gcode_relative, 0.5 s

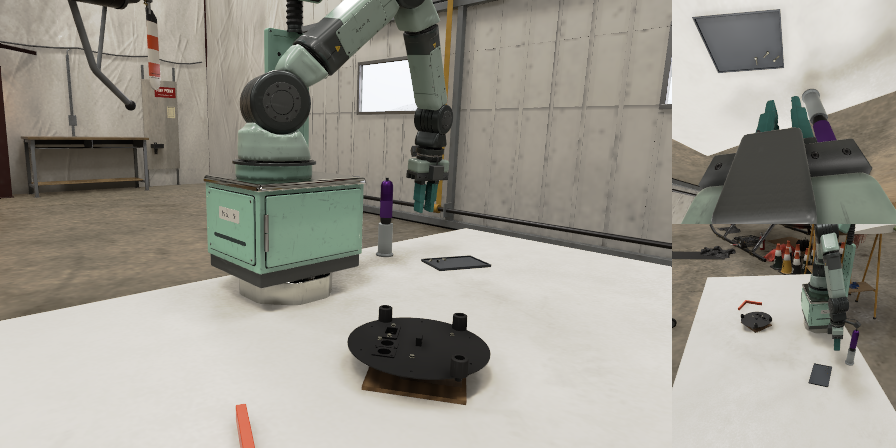R 21 416 903, -10 3 -99, -28 -96 0, 22. Camera 806 -572 1091, -74 65 -19, 66 75 2

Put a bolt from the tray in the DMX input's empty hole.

G91 G1 X14.6 Y2.4 Z-22.6 A3.9 B12.8 C-14.8 S22.0
